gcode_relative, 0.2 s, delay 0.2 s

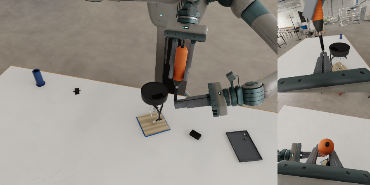R 651 91 1128, 57 0 -82, 0 -100 0, 36. L 637 102 984, 17 -95 -27, -98 -18 0, 2. Base. Camera 1274 125 1626, -71 -19 -68, -26 97 -1

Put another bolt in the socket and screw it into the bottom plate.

T1 G91 G1 X0.0 Y0.0 Z0.0 A0.0 B0.0 C0.0 S26.5
T2 G91 G1 X0.1 Y-0.3 Z2.2 A-1.7 B-0.3 C0.0 S5.3
